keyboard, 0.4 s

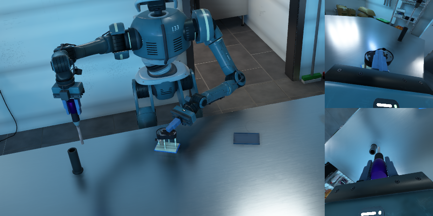R -438 832 1330, 0 100 0, 99 0 -17, 35. L -76 1036 1439, -69 19 -70, -71 0 70, 0. Base. Camera 1130, -6 54 84, 99 10 0

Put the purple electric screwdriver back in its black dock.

R> a40 s12 x35
